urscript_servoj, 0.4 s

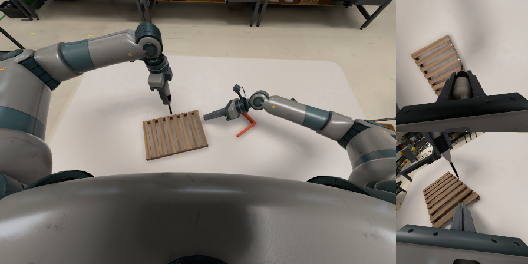R joints 43 45 -73 108 -91 39 -12, 493 -35 72, 2 80 -60, 81 -36 -46, 2. L joints 72 37 -79 116 -103 96 -14, 524 152 182, 0 1 -100, 100 -3 0, 36. Torso joints 766. Base. Camera 117 1 708, 42 1 -91, 2 -100 0
servoj([0.7439, 0.7812, -1.2734, 1.8927, -1.5805, 0.6832, -0.2140]) # right
rq_move(251) # right
servoj([1.2555, 0.6472, -1.3842, 2.0325, -1.8013, 1.6779, -0.2530]) # left
rq_move(184) # left
set_torso([0.766])
set_base([0.000, 0.000, 0.0000])

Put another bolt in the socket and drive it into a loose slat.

servoj([0.6560, 0.5887, -1.2735, 1.8267, -1.5758, 0.5225, -0.7370]) # right
rq_move(246) # right
servoj([1.2568, 0.6467, -1.3832, 2.0329, -1.7997, 1.6790, -0.2519]) # left
rq_move(254) # left
set_base([0.000, 0.000, 0.0005])
